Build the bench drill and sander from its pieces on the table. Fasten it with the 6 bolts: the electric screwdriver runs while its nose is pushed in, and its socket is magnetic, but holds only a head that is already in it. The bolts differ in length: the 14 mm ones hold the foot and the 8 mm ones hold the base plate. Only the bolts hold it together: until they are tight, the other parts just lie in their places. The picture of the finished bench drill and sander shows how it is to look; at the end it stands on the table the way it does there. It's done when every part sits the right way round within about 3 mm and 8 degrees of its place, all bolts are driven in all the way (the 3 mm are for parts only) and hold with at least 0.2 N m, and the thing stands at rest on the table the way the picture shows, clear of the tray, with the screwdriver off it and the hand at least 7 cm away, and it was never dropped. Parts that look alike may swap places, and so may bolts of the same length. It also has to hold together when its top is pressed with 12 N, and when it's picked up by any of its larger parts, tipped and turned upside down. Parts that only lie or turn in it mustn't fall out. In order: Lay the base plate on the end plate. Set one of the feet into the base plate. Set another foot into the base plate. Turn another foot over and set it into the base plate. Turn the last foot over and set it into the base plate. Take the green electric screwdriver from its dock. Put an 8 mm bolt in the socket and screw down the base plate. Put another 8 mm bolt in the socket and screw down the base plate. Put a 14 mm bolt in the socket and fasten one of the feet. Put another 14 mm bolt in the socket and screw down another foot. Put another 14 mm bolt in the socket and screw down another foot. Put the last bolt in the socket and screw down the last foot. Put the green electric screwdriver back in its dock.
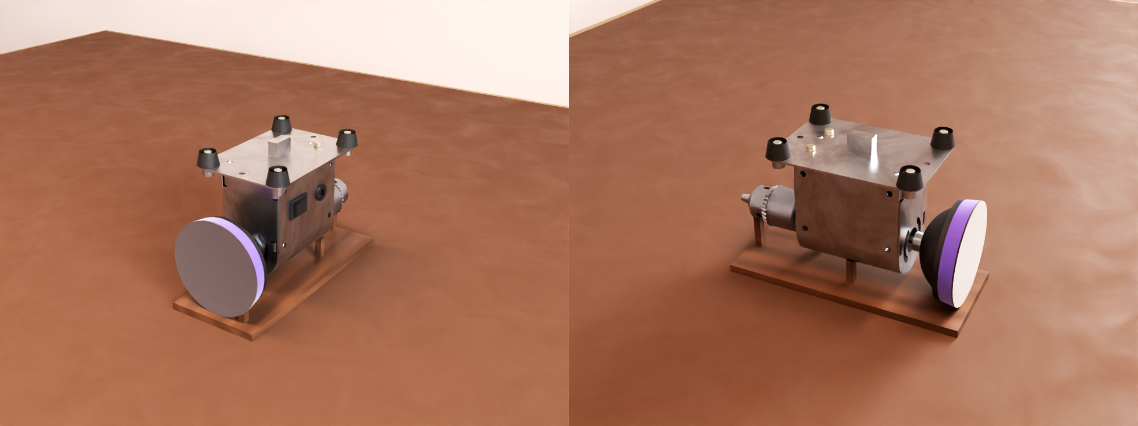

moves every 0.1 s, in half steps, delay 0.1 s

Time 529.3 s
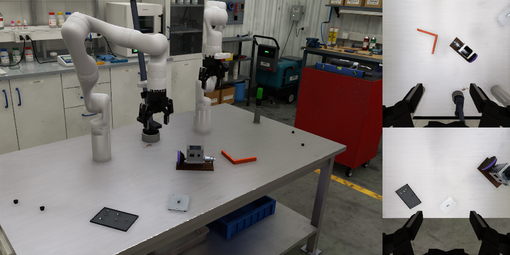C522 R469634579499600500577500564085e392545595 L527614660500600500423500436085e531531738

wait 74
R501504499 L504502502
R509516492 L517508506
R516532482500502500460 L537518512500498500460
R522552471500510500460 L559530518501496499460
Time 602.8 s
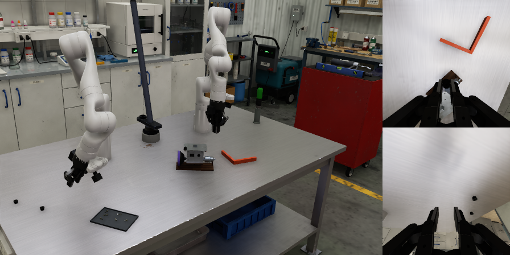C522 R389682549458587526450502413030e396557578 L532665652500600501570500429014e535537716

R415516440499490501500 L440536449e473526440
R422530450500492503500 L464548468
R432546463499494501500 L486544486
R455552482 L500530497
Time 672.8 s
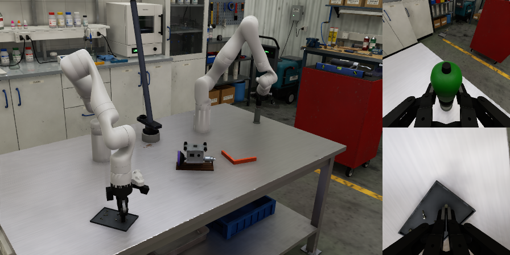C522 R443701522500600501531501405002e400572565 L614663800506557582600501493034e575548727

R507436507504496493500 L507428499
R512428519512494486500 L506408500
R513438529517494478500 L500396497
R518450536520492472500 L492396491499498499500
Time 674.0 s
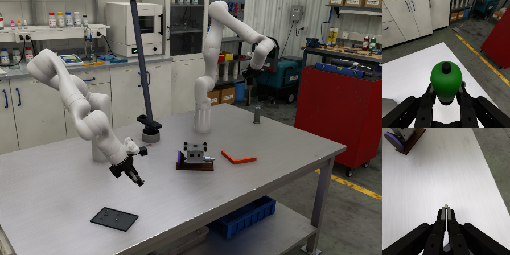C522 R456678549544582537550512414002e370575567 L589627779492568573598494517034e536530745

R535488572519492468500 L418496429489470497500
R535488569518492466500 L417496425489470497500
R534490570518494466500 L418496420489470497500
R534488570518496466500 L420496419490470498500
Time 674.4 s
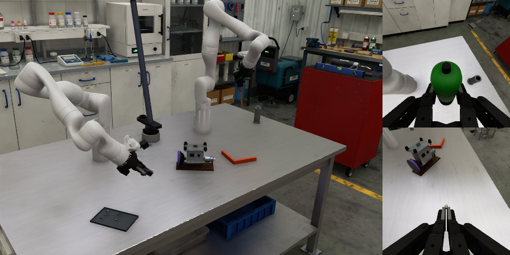C522 R464676565559564549557510419002e359586564 L572626763480574564593493537034e530530749

R532484569518496466500 L424498415492468500500
R534484567518494466500 L431498411492468500500
R535486566515496466500 L434500411492468500500
R541490569515496466500 L433500412492468500500
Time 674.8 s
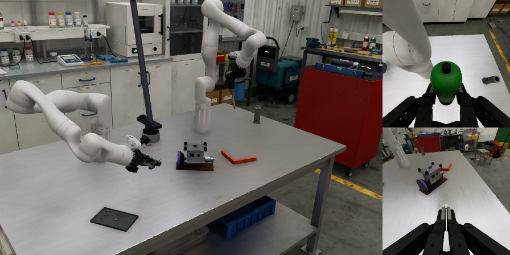C522 R471673579570542558562505422002e350603560 L556626745469578554582494556034e529530750

R547490566513498471500 L430498412493468501500
R551492565512498478500 L430496409493468501500
R547494552507500487500 L431496408494468503500
R536498538 L433494409494466503500
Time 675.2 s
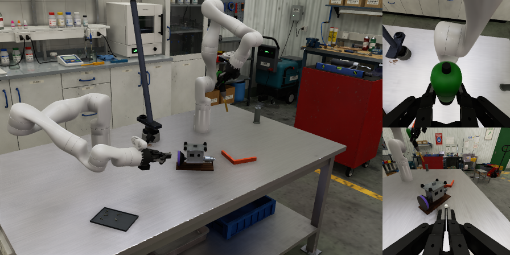C522 R482671594575521563564500423002e349625556 L540625724457581540566497575034e529530748

R519500517 L434494408494466506500
L438494407494468506500
L441496404496468504500
L443496402496468504500
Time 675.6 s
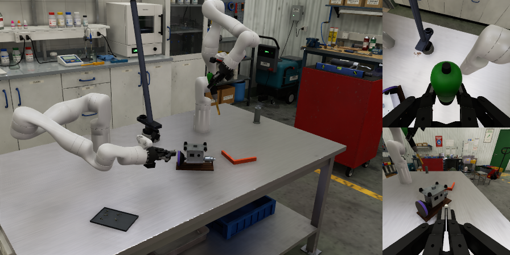C522 R485670596575521562564500423002e351625555 L526624704447581527547502588034e530530745

L446496400497468506500
L449496400497468508500
L450496398497468508500
L451498400497466508500
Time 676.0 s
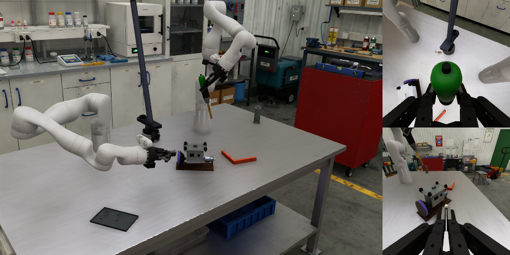C522 R485671596575521562564500423002e351625555 L516623686440579515530504595034e531531740

L453496398498468510500
L456494399498468510500
L456494399498468510500
L454496400500468511500
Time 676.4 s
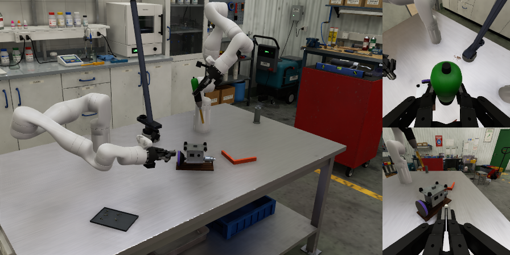C522 R485671596575521562564500423002e351625555 L505622663433574498505507600034e533532732

L457496397501468513500
L463494392501470513500
L467494390500470514500e498514452
L470494390500470514500
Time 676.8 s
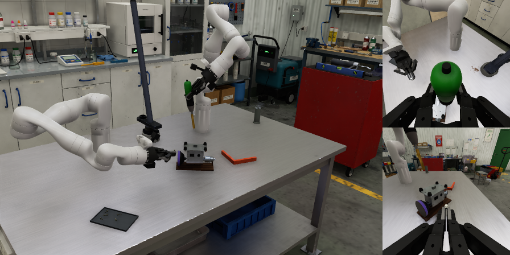C522 R485671596575521562564500423002e351625555 L497620641428568485484505599034e533535722

L471496389500470514500
L471498389501472516500
L470500390501474516500
L473500390500478511500
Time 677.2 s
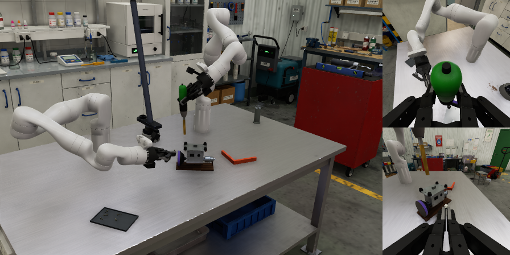C522 R485671596575521562564500423002e351625555 L490619618426560471465501594034e534539711

L470500396500484508500
L470504405500488506500
L479520437
L488534470500496503500
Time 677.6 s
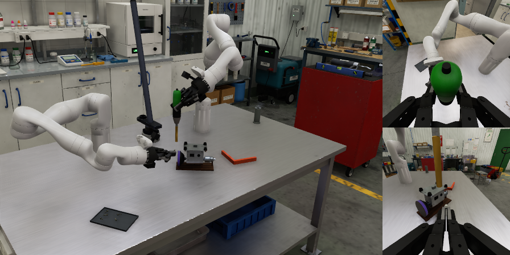C522 R485671596575521562564500423002e351625555 L485620600426557466458500591034e533544701

L497528489
L500512497
hold
hold
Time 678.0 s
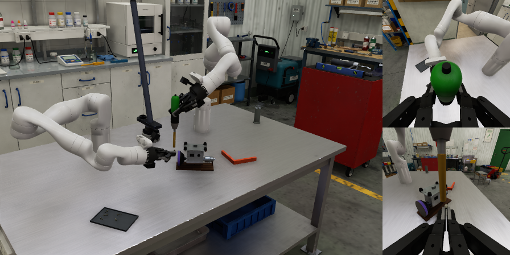C522 R484671596575521562564500423002e351625555 L484624598425556465457500590034e533547697

hold
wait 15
L501500499
L504504496
L504508493
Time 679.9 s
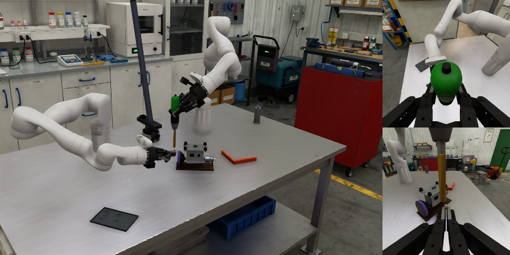C522 R484671596575521562564500423002e351625555 L484625598425557465457499590034e533547697

L504508496
L501506499
L500504500
L501504499
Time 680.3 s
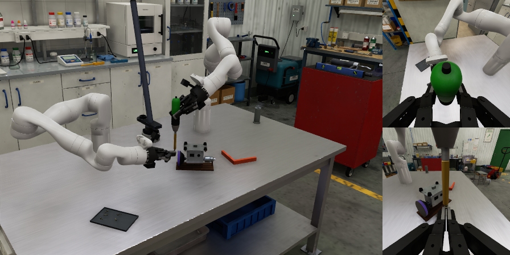C522 R484671596575521562564500423002e351625555 L485626597425557465457499590034e534548696

L504502496
R500498500 L506500494
R500498500 L504500496
hold
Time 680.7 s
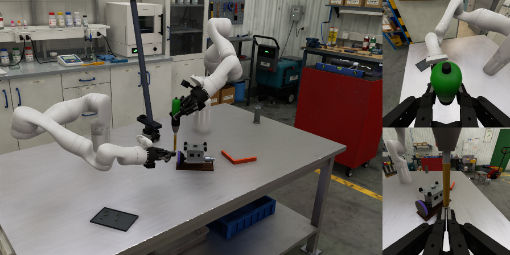C522 R485671596575522562563500423002e351625555 L485627597425556465457499590034e534549695

hold
hold
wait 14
L500500503
L500500506
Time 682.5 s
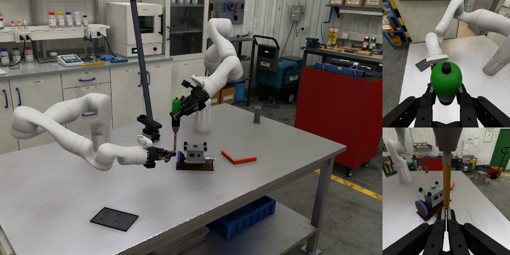C522 R485671596575522562564500423002e351625555 L485627597425556465457499590034e534549695

hold
L500500503
L497502503
hold
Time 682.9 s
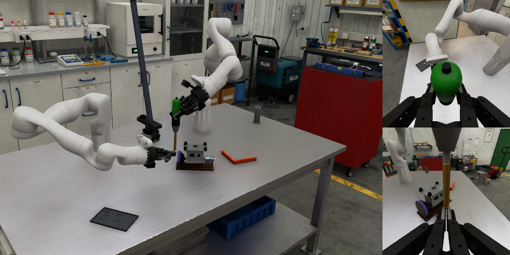C522 R485671596575522562564500423002e351625555 L485627597425556465457499590034e534548696

hold
hold
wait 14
L500502500
L501506499
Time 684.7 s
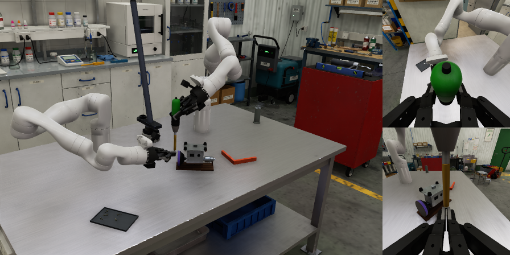C522 R485671596575522562564500423002e351625555 L485627597425556465457500590034e534548696

L503508497
L503510497
L503508497
L501510499
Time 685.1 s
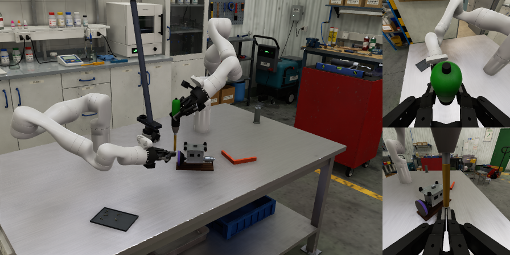C522 R485671596575522562564500423002e351625555 L485628597425556465457500590034e534548695

hold
L501510499
L500510497
hold
hold
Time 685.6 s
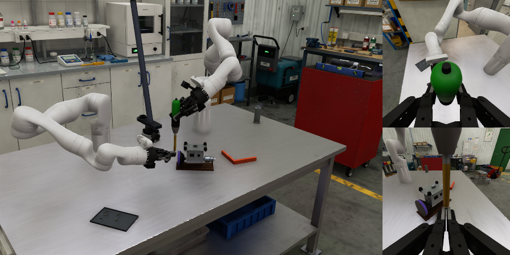C522 R485671596575522562564500423002e351625555 L485628597425556465457499590034e534549695

hold
L501504499
L501496501
L503494503
hold
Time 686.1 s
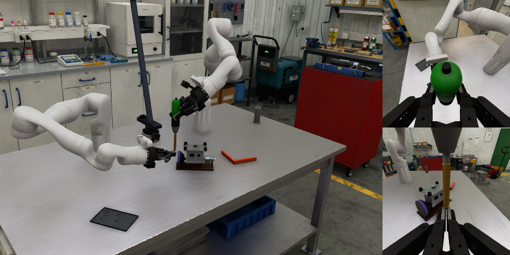C522 R485671596575522562564500423002e351625555 L485627597425556465457499590034e534548696

hold
L501502499
hold
hold
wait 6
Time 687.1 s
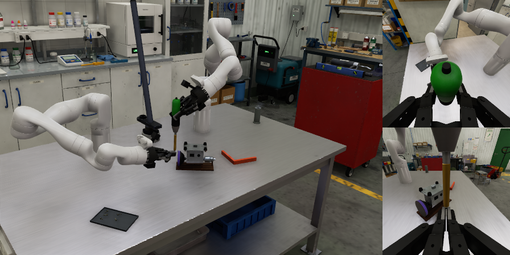C522 R485671596575522562564500423002e351625555 L485627597425556465457499590034e534548696

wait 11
L500506500
L500508500
L501508499
L501508499
L500508500
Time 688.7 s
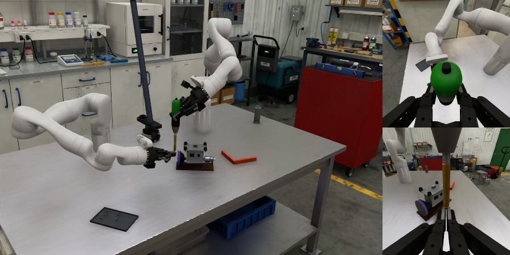C522 R485671596575522562564500423002e351625555 L485628597425556465457499590034e534549695

L499510499
hold
L497510500
L499510501
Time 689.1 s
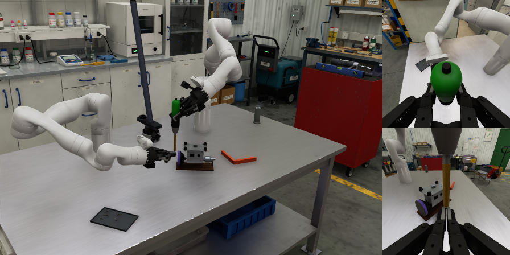C522 R485671596575522562564500423002e351625555 L485628597425556465457499590034e534549695

L499510501
hold
L500508500
L500500500
L501494501
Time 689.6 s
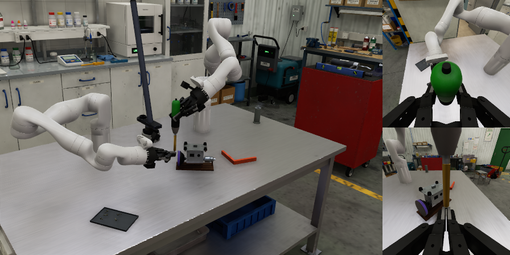C522 R485671596575522562564500423002e351625555 L485628597425556465457499590034e534549695

hold
hold
hold
hold
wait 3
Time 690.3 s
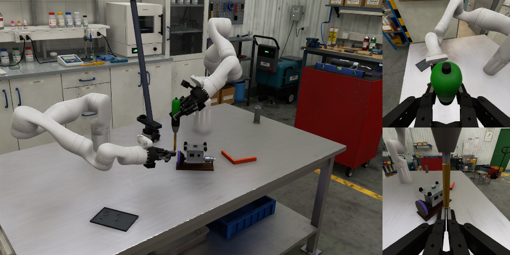C522 R485671596575522562564500423002e351625555 L485627597425556465457500590034e534548696

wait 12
L500496500
L500492500
L500486500
L500484500
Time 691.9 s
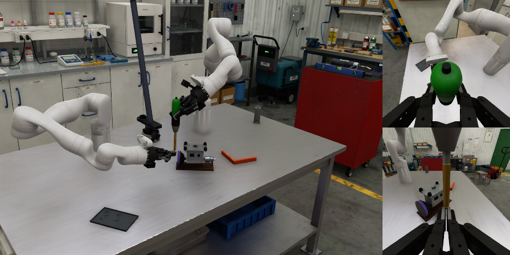C522 R485670596575521562564500423002e351625555 L485627597425556465457499590034e534548696

L501482499
L499484499
L499490499
R500502500
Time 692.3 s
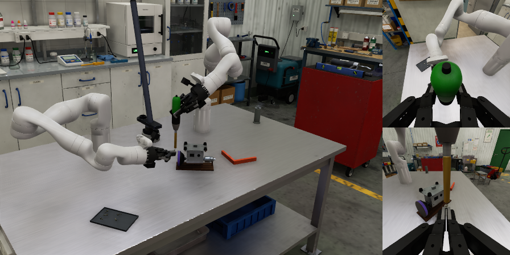C522 R485670596575521562564500423002e351625555 L485625597425557465457499590034e534548696

hold
hold
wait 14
R500500500496500504500
R499500499490500510500
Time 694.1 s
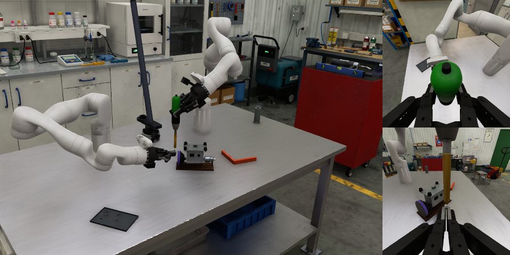C522 R485671596575522562564500423002e351624555 L485624597425557465457499590034e534548696

R497500500487500515500
R496502498487500515500
R499500499490500512500
R499498499
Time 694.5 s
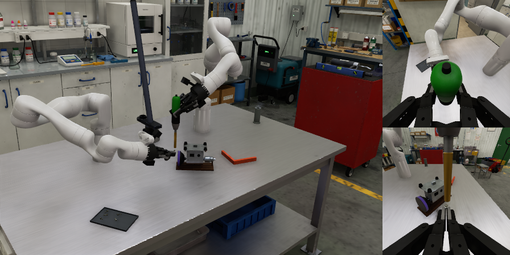C522 R484671596573534560564500423002e354610556 L485624597425557465457499590034e534548696

R499496501
hold
hold
hold
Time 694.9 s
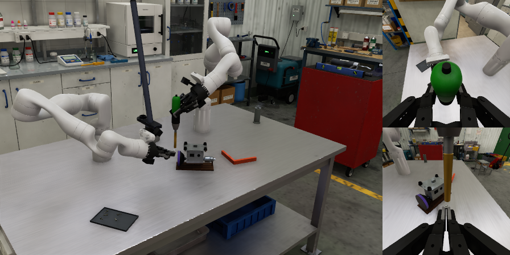C522 R484670596572536559564500423002e355609556 L485624597425557465457499590034e534548696

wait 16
L497502500
L494508500
L494512500
L497512500
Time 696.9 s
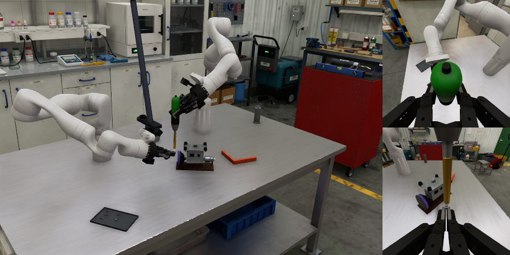C522 R484670596572536559564500423002e355609556 L484626597425557465457499590034e534548696

L500508500
L501506501
L500504503
R500498500 L497502503
